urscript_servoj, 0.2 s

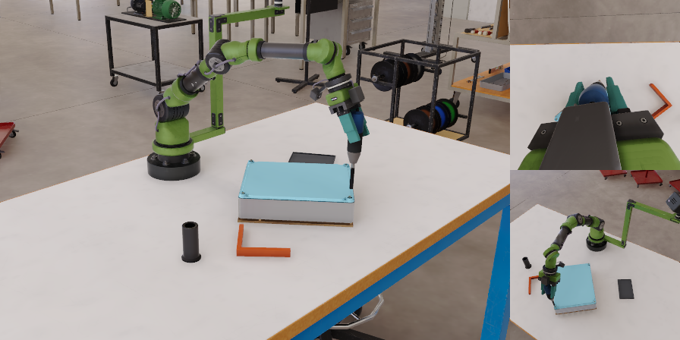R joints 4 47 33 44 -50 79 -14, 636 99 261, 44 8 -89, 18 -98 0, 41. Camera 1523 -1155 803, -65 65 -39, 71 71 0
servoj([0.0775, 0.8209, 0.5817, 0.7689, -0.8726, 1.3862, -0.2469])
rq_move(143)

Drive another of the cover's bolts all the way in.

servoj([0.0831, 0.8153, 0.5838, 0.7837, -0.8689, 1.3759, -0.2408])
rq_move(251)
